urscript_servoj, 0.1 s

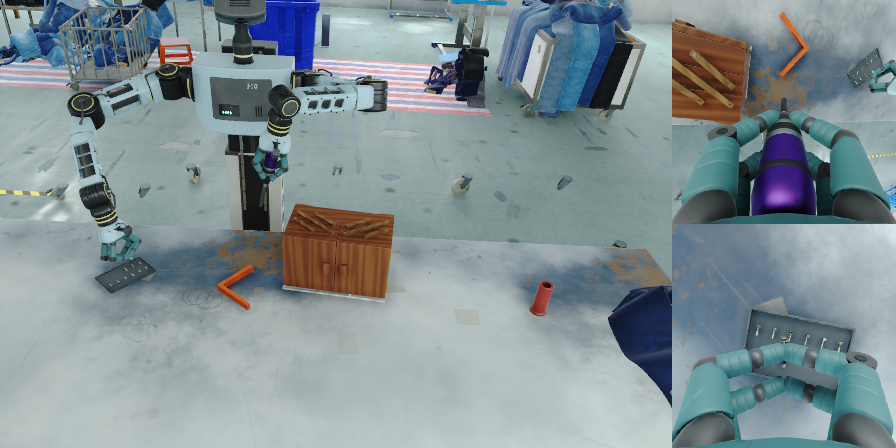R joints 72 61 -101 85 -82 51 -132, 499 -307 808, 11 28 -95, 87 -49 -4, 0, tips 19 -5 108, 19 5 108, -19 6 108, -19 -6 108. L joints 108 44 -93 99 -66 89 -28, 457 121 1107, -7 -22 -97, 10 -97 21, 9, tips 18 13 130, 19 -13 130, -19 -7 129, -19 6 130. Torso joints 727. Base. Camera 1777 289 1832, -83 2 -56, -1 100 5
servoj([1.2590, 1.0618, -1.7651, 1.4780, -1.4311, 0.8822, -2.3080]) # right
rq_move(255) # right
set_thumb([0.019, -0.005, 0.108]) # right
set_index([0.019, 0.005, 0.108]) # right
set_middle([-0.019, 0.006, 0.108]) # right
set_ring([-0.019, -0.006, 0.108]) # right
servoj([1.8763, 0.7597, -1.6190, 1.7325, -1.1471, 1.5479, -0.4894]) # left
rq_move(233) # left
set_thumb([0.018, 0.013, 0.130]) # left
set_index([0.019, -0.013, 0.130]) # left
set_middle([-0.019, -0.007, 0.129]) # left
set_ring([-0.019, 0.006, 0.130]) # left
set_torso([0.727])
set_base([0.000, 0.000, 0.0000])

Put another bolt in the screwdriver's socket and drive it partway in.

servoj([1.2198, 1.0971, -1.7310, 1.6097, -1.3845, 0.8003, -2.3293]) # right
set_thumb([0.019, -0.002, 0.106]) # right
set_index([0.019, 0.000, 0.105]) # right
set_middle([-0.019, 0.001, 0.104]) # right
set_ring([-0.019, -0.002, 0.105]) # right
servoj([1.7784, 0.7430, -1.5970, 1.7266, -1.1027, 1.4013, -0.4419]) # left
rq_move(255) # left
set_thumb([0.016, -0.013, 0.114]) # left
set_index([0.023, 0.028, 0.095]) # left
set_middle([-0.013, 0.018, 0.112]) # left
set_ring([-0.013, -0.021, 0.111]) # left
